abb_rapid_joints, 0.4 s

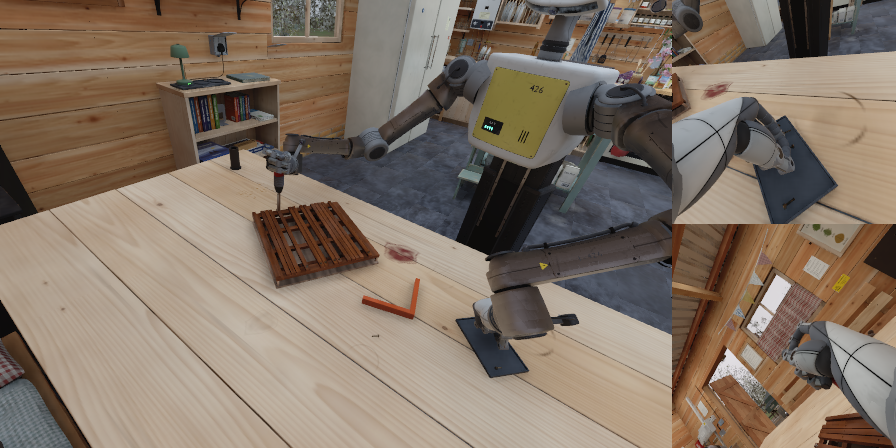R joints 30 28 7 64 134 -61 -13, 728 -255 235, 0 98 21, 93 -8 36, 0, tips 25 83 120, 26 84 99, 6 43 73, -12 36 67. L joints 65 59 -89 85 121 -77 -89, 515 359 21, -22 25 -94, 54 84 9, 0, tips 19 -45 122, 20 -57 123, 7 -47 71, -11 -45 62. Torso joints 727. Base. Camera 1104 475 605, -50 -65 -57, -83 55 9
T_ROB_R: MoveAbsJ [29.8,27.9,7.2,63.8,134.2,-61.3,-13.5], vmax, fine, tool0;
T_ROB_R: g_MoveTo 0.0;
T_ROB_R: Set_thumb [25.2,83.1,119.7];
T_ROB_R: Set_index [25.7,83.5,98.8];
T_ROB_R: Set_middle [5.9,42.6,73.3];
T_ROB_R: Set_ring [-12.1,35.7,67.4];
T_ROB_L: MoveAbsJ [65.0,59.4,-88.9,84.8,120.9,-76.9,-89.0], vmax, fine, tool0;
T_ROB_L: g_MoveTo 0.0;
T_ROB_L: Set_thumb [18.7,-45.1,122.3];
T_ROB_L: Set_index [19.9,-56.6,123.3];
T_ROB_L: Set_middle [7.1,-46.8,70.5];
T_ROB_L: Set_ring [-10.6,-44.7,62.3];
Set_torso [727.3];
Set_base [0.0,0.0,0.0];

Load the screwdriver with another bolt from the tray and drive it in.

T_ROB_R: MoveAbsJ [30.0,27.2,7.8,62.2,134.7,-62.3,-13.9], vmax, fine, tool0;
T_ROB_R: g_MoveTo 0.5;
T_ROB_R: Set_thumb [28.2,96.1,108.9];
T_ROB_R: Set_index [25.2,77.9,97.8];
T_ROB_R: Set_middle [5.7,43.9,69.9];
T_ROB_R: Set_ring [-13.0,37.8,63.3];
T_ROB_L: MoveAbsJ [65.3,59.7,-88.8,85.2,121.1,-77.2,-88.7], vmax, fine, tool0;
T_ROB_L: Set_thumb [19.6,-50.2,120.3];
T_ROB_L: Set_index [20.6,-52.5,121.3];
T_ROB_L: Set_middle [7.1,-47.8,68.5];
T_ROB_L: Set_ring [-10.6,-45.6,61.0];
